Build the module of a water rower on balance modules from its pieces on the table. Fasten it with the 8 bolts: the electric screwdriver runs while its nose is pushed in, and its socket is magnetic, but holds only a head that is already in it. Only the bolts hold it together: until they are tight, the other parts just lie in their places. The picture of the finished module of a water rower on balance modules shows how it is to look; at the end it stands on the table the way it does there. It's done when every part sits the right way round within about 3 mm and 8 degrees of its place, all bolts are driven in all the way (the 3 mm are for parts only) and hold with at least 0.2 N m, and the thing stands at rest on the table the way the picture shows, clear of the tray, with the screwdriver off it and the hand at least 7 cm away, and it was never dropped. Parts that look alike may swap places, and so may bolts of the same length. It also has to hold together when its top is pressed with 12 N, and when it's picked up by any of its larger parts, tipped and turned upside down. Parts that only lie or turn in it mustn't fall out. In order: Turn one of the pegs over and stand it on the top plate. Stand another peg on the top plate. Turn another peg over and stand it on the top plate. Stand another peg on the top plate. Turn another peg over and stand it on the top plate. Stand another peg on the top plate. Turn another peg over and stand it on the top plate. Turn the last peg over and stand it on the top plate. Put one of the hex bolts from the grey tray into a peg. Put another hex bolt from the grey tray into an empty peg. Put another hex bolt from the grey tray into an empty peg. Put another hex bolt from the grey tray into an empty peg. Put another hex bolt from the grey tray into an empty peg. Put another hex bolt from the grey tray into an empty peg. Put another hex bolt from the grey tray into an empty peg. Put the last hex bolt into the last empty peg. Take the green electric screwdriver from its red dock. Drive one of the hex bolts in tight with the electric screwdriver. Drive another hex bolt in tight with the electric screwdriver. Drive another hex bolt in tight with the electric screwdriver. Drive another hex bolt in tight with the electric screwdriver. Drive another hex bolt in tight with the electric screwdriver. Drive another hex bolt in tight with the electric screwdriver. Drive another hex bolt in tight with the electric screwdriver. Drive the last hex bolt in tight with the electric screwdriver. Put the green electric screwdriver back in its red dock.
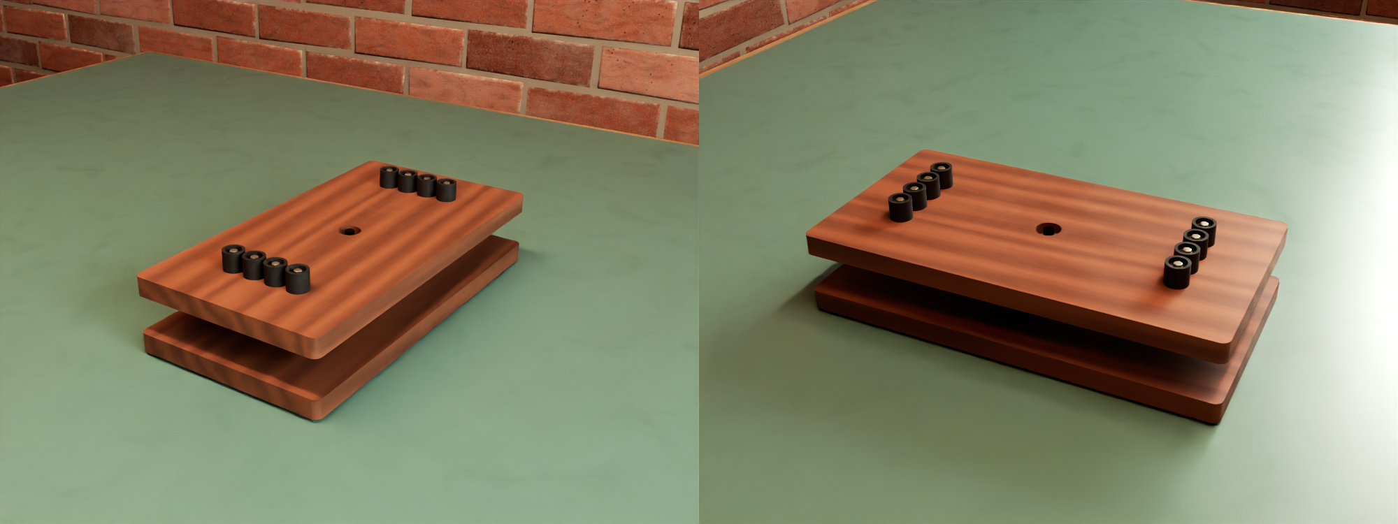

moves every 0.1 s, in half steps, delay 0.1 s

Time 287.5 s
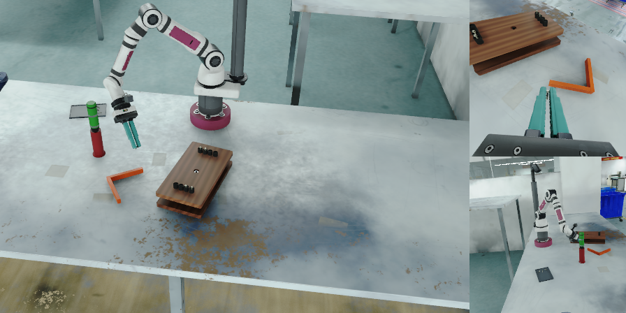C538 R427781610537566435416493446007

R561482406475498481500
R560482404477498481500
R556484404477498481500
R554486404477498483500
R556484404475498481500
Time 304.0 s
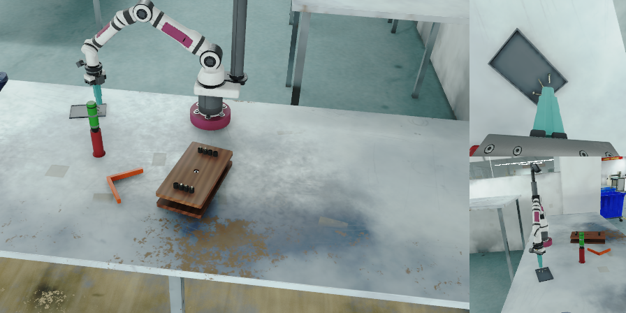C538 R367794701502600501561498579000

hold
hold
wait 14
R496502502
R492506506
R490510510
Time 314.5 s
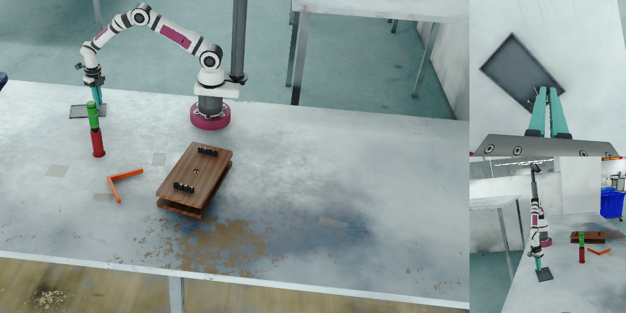C538 R366797704505600501559496581007

R552472446512532488500
R562478432517540485500
R569480424519544483500
R571480423519544485500
R575480421519546485500
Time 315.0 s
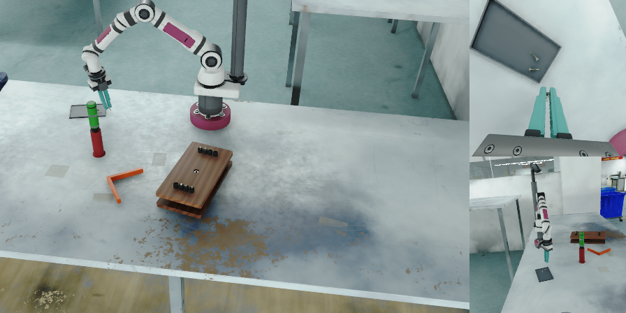C538 R379791691515598510578482560007

R579480419519546485500
R581480419518548487500
R579482421520548487500
R579480423520546487500
R579474423520546487500
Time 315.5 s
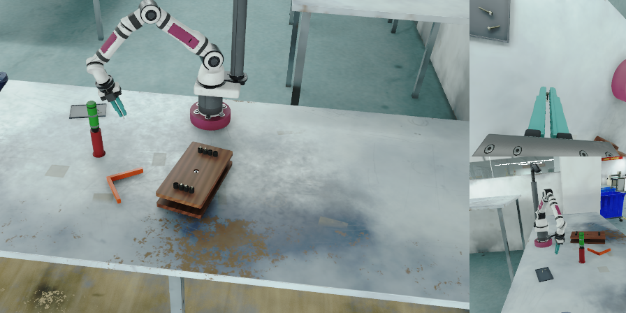C538 R401786670532593518592465515007

R579474421518546487500
R579476419520546487500
R577478417520546487500
R575478411523546485500
R571478409523548483500
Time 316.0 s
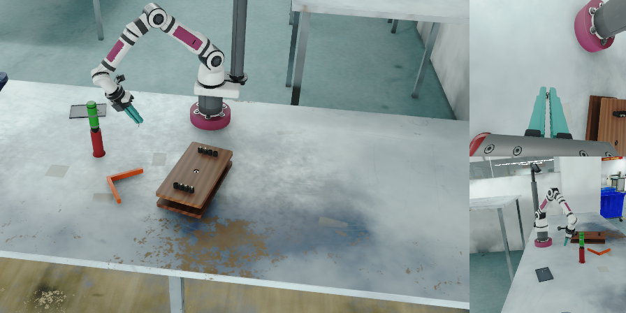C538 R421780650548586519586458471007

R569478408525548483500
R567482406527548481500
R568486402527548477500
R568490400527550471500
R566494400527554469500
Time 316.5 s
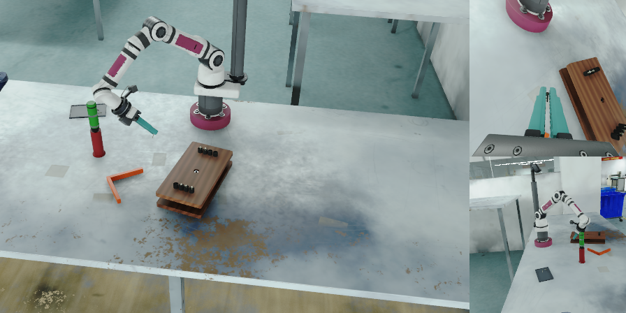C538 R440774627568572514558459430007

R564496402527554465500
R560492404527554463500
R553488408525554461500
R545490416526554459500
R537496419524552459500
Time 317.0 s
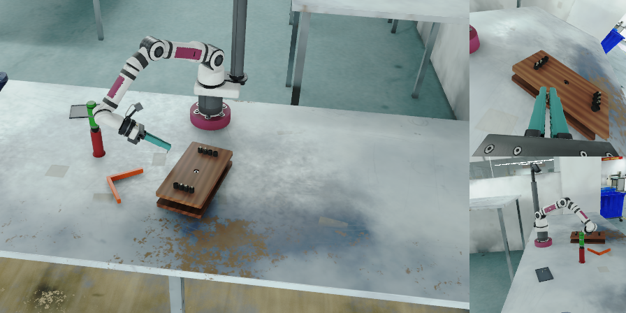C538 R457771602589546493508471405007

R533498417524550457500
R527500419523546461500
R523502427521542465500
R516502443517534473500
R509500462511524480500
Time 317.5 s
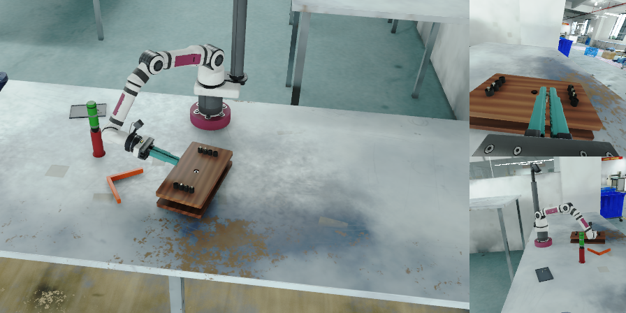C538 R465770583592521467467494406007

R505500478506514488500
R502500490
hold
hold
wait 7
R500500496
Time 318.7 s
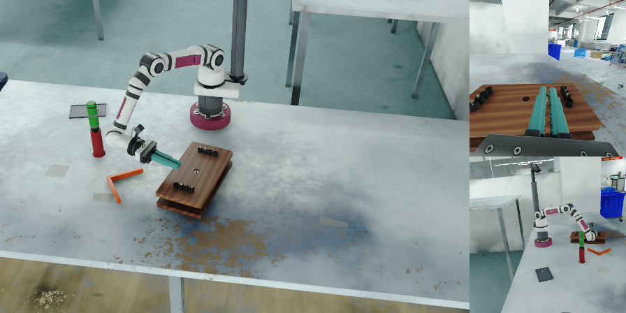C538 R467770577589515457456503410007

R498500490
R499500480
R497502470
R495502460
R496502456
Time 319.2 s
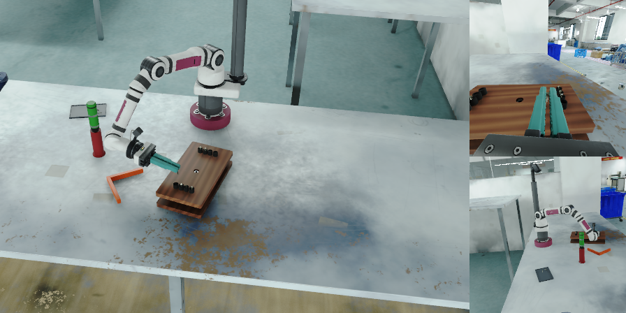C538 R467770572589515458457503410007

R495504460
R497506468
R499508478
R498510488
R498512494
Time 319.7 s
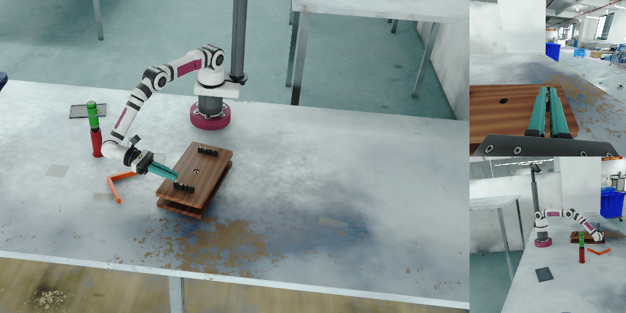C538 R466771564589515457457503410007

R500510498
R500508500
R500506500
R500504500
R500502500
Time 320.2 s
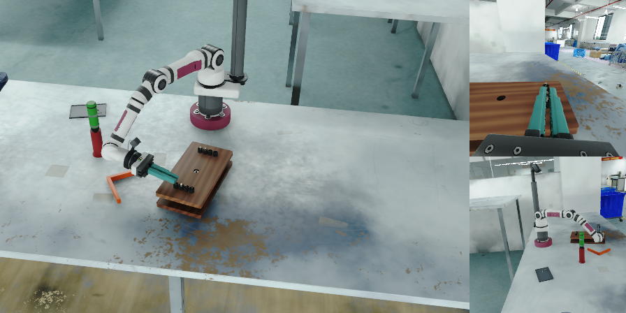C538 R466774564589515457456503410007

hold
hold
hold
hold
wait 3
R500502500
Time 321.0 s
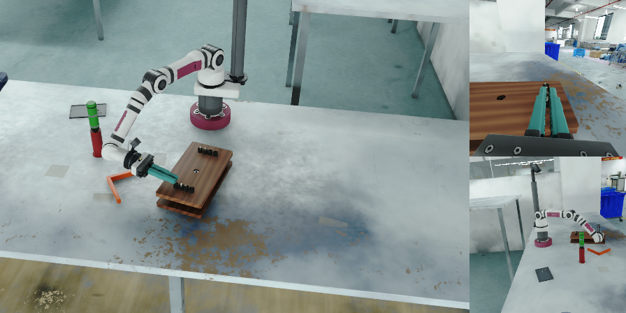C538 R466774564589515457456503410007

R500506500
R500508500
R500508500
R500506500
R500504500
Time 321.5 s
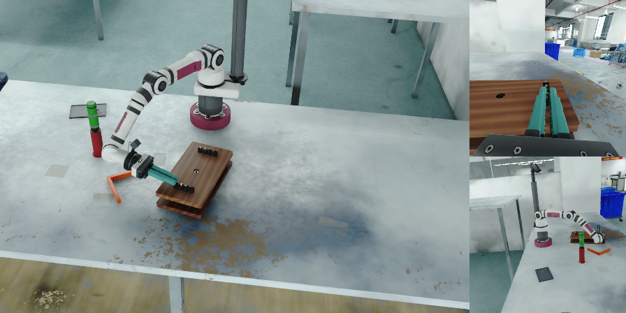C538 R466775564589515457456503410007

hold
hold
hold
hold
hold
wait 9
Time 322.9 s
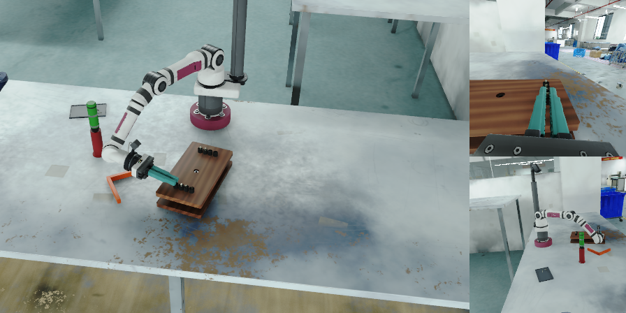C538 R466776564589515457456503410007

hold
hold
hold
hold
hold
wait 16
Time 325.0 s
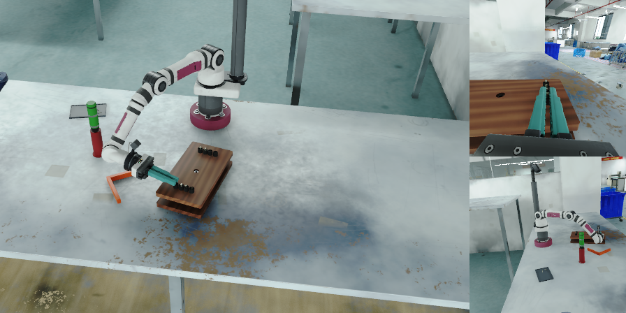C538 R466776564589515457456503410007

hold
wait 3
R500500500500500500514
R500500500500500500504
hold
hold
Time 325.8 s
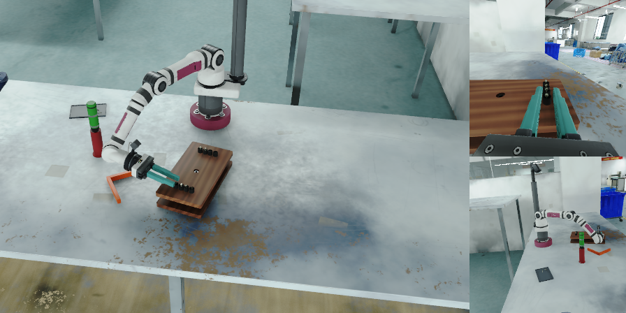C538 R466776564589515457456503410021

hold
hold
hold
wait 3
R500498500
R500490500
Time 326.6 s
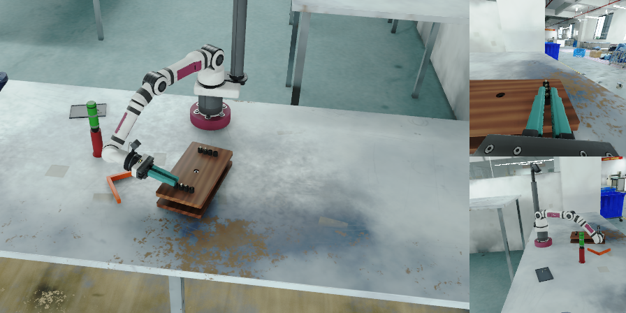C538 R466776564589515457456503410011

R500482502
R494476510500498504500
R485472519502498508500
R475472533503496516500
R466474547505494522500
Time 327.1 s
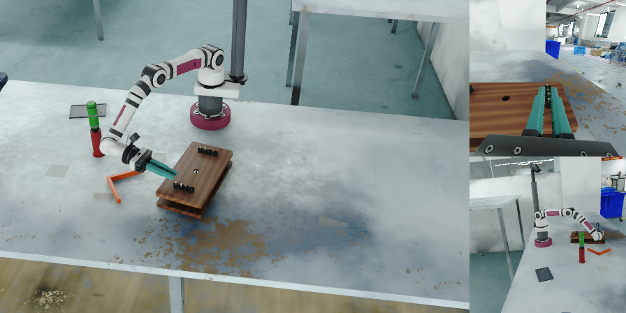C538 R464770567589519458456502410011

R460478563507490530500
R455482570511488534500
R453486578511488536500
R449488582511490538500
R445490586509490538500
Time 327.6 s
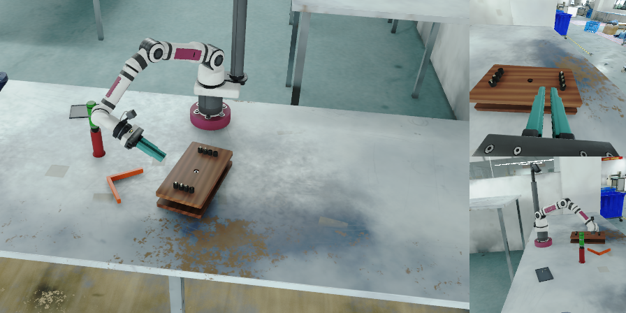C538 R453766584582546466463496407011

R439492592509490536500
R436492596509492534500
R436492598509492532500
R436494598507494530500
R434500600507494530500
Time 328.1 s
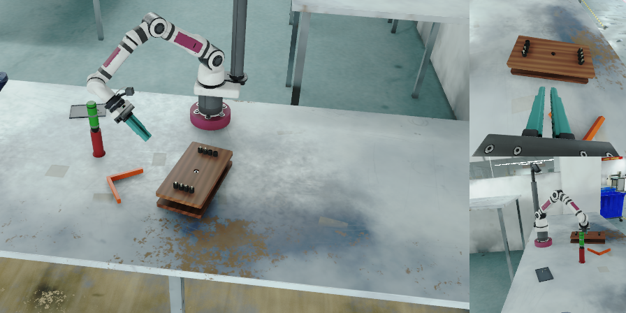C538 R438764606567569472469492405011

R436504596507494528500
R439508592507494526500
R441516592507494526500
R439522592507496526500
R435526594507496524500
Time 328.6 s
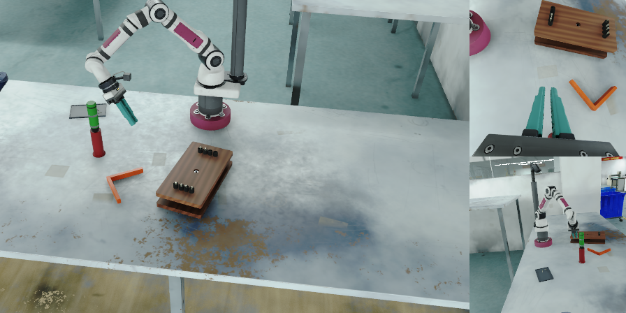C538 R420767633548585478476489404011

R431526594507494524500
R429526591507494524500
R429526589509496522500
R431530588509496522500
R431532588509496522500
